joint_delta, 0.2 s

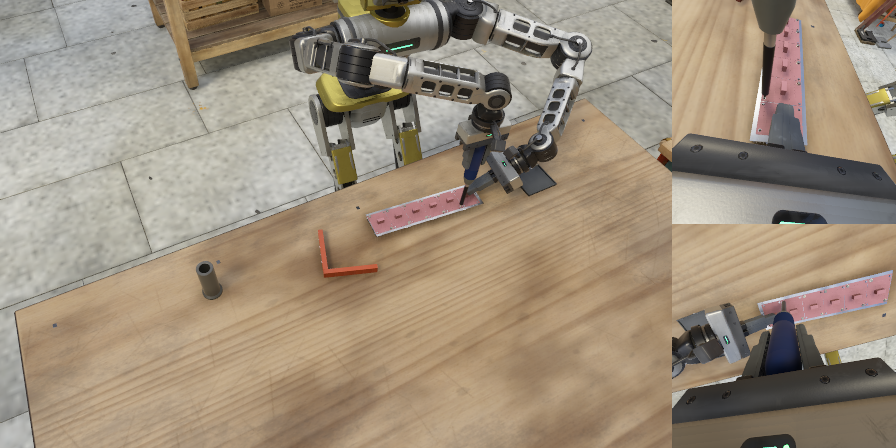R joints 119 -1 -111 72 -55 81 65, 451 54 945, 0 0 -100, 0 -100 0, 32. L joints 80 53 -103 97 -36 44 -86, 426 92 798, -7 -84 -54, -100 8 0, 0. Torso joints 297. Base. Camera 1167 -568 1876, -56 21 -80, 35 94 0

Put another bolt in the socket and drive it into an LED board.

R499500500500500500500468 L499499498499498500500500
